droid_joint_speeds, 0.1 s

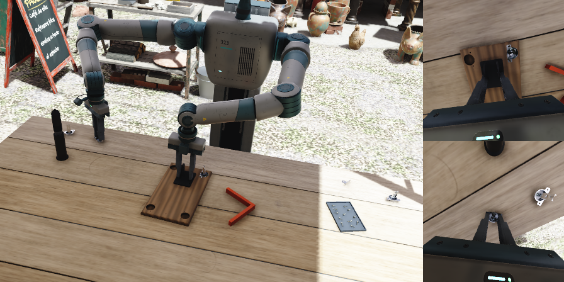R joints 53 88 -73 118 -101 73 69, 406 -529 26, 0 0 -100, -61 -80 0, 25. L joints 86 2 -102 82 88 -77 77, 581 -106 40, 0 -1 -100, 7 100 -1, 37. Torso joints 656. Base. Camera 1760 149 982, -83 -12 -54, -19 98 8

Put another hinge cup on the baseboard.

[-0.01, 0.04, 0.00, 0.01, 0.01, -0.07, 0.02, 1.00, 0.00, -0.01, 0.00, -0.01, 0.00, 0.00, 0.00, 1.00, 0.000, 0.000, 0.000, 0.00]
